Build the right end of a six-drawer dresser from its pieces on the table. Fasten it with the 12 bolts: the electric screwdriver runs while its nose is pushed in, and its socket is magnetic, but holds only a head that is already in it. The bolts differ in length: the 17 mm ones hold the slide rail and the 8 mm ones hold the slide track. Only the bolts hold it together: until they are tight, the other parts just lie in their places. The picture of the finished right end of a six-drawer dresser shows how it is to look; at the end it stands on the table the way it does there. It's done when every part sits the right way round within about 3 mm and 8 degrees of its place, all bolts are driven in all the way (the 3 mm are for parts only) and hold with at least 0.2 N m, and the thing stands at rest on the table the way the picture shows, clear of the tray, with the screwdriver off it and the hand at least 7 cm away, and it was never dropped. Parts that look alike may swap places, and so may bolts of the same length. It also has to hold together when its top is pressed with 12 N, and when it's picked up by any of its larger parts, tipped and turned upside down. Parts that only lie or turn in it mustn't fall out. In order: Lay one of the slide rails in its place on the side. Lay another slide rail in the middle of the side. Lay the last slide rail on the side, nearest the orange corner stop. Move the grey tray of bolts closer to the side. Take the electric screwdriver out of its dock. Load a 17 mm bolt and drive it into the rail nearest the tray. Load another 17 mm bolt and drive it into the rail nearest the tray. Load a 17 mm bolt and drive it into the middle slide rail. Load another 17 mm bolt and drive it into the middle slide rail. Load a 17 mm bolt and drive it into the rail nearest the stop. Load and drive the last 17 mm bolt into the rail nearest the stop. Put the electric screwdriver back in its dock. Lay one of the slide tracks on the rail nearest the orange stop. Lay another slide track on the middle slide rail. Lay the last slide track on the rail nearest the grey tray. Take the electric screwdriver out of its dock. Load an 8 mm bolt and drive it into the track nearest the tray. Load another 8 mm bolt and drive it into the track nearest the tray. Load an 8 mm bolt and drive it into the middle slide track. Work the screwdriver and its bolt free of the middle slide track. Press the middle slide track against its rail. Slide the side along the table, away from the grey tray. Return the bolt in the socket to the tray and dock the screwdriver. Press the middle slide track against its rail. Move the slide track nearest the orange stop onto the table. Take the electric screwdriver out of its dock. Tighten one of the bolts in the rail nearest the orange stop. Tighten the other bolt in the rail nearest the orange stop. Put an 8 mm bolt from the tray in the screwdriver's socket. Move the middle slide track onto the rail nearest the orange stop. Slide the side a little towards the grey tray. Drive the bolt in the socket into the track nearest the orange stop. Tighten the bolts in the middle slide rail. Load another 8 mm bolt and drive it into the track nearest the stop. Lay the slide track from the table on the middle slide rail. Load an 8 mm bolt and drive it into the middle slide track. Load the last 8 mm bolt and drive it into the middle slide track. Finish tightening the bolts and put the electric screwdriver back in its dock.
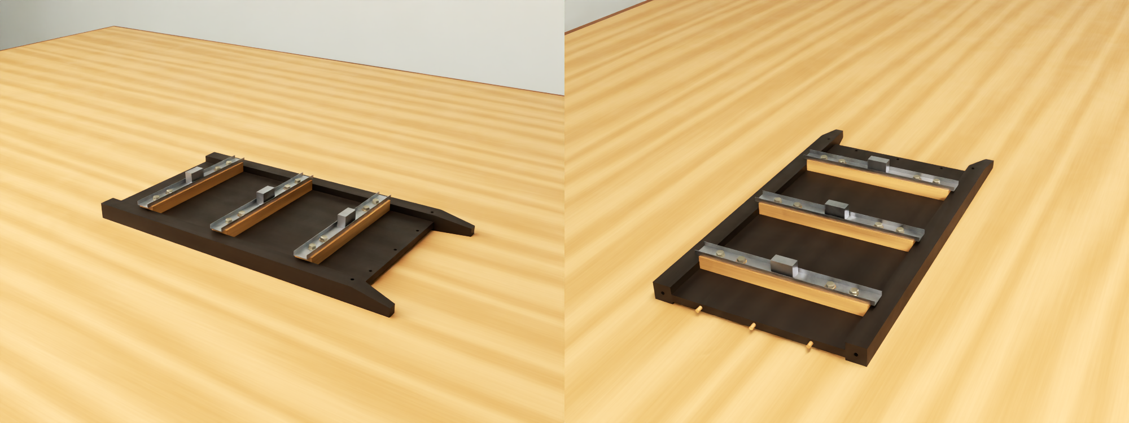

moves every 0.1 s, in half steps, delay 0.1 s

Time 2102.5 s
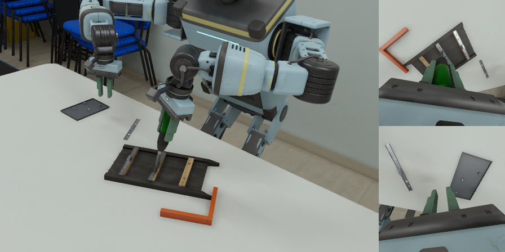C530 R434656564500600500402500519022e411595637 L490638475481598504449486585031e577588468

hold
hold
hold
hold
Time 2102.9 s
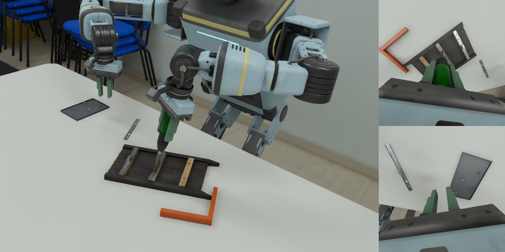C530 R434656564500600500402500519022e411595637 L490638475481598504449486585031e577588468

hold
hold
hold
hold
